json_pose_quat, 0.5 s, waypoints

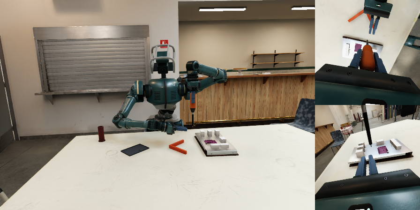R 450 87 100, 0 98 -18, 100 0 0, 9. L 469 131 286, -1 0 -100, -100 5 1, 34. Base. Camera 1565 -147 467, -98 6 -18, 6 100 -4
{"right": {"position": [0.450, 0.087, 0.100], "rotation": [0.453, -0.544, -0.542, -0.452], "gripper": 0.009}, "left": {"position": [0.469, 0.131, 0.286], "rotation": [0.005, 0.688, -0.726, -0.003], "gripper": 0.034}, "base": [0.000, 0.000, 0.000]}

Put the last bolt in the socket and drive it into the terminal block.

{"right": {"position": [0.464, -0.015, 0.080], "rotation": [0.380, -0.738, -0.494, -0.257], "gripper": 0.010}, "left": {"position": [0.545, 0.216, 0.286], "rotation": [0.001, 0.688, -0.726, 0.002], "gripper": 0.000}}
